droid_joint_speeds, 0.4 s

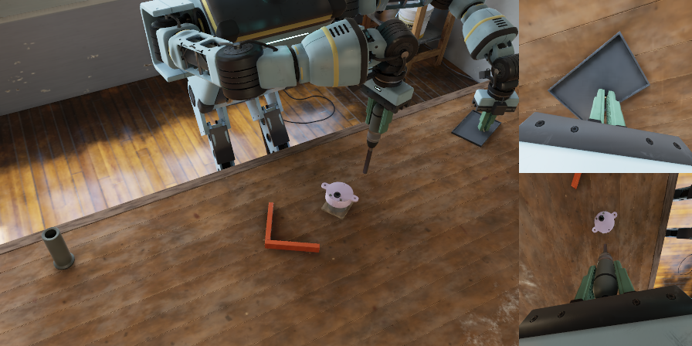R joints 135 -3 -86 70 103 -97 -25, 498 84 1021, 0 1 -100, -98 -17 0, 30. L joints 137 82 -128 88 -87 69 157, 433 586 779, 0 0 -100, 46 89 0, 6. Torso joints 363. Base. Camera 1139 -537 1727, -62 31 -72, 44 90 1

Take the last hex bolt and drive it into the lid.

[0.00, 0.00, 0.00, 0.00, 0.00, 0.00, 0.00, 1.00, -0.01, 0.03, 0.00, 0.07, -0.04, -0.01, 0.04, 0.81, 0.000, 0.000, 0.000, 0.000]
